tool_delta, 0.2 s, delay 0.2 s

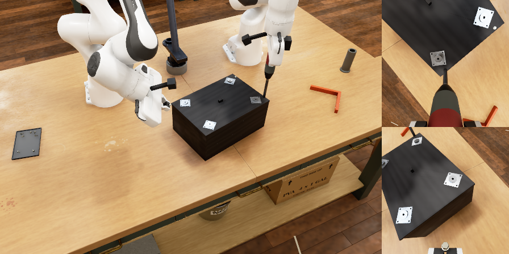R -80 760 853, 67 72 18, 4 22 -98, 2. L 278 681 1010, -1 100 1, 9 0 100, 35. Camera 998, 0 71 70, 100 0 0

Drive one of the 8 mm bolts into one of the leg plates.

R500501506500500500501 L500500505501500500465
